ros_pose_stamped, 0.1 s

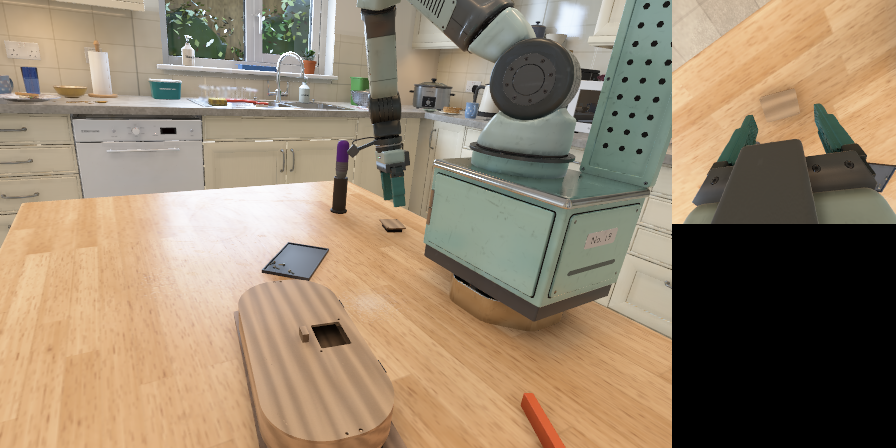R -18 -372 84, -13 18 -97, 36 93 12, 82. Camera 606 414 370, -47 -81 -35, -87 48 7
pose: {position: {x: -0.0181, y: -0.3721, z: 0.0836}, orientation: {x: -0.176, y: -0.978, z: -0.077, w: 0.082}}
gripper: {position: 0.0820}

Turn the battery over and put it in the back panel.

pose: {position: {x: -0.0165, y: -0.3742, z: 0.0779}, orientation: {x: -0.177, y: -0.984, z: -0.017, w: 0.010}}
